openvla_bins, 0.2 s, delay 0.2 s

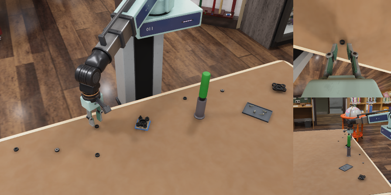R -210 92 1172, 0 75 66, -68 48 -55, 28. Base. Camera 879, 0 -75 -66

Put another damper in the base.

128 133 131 128 128 128 75 128 128 128
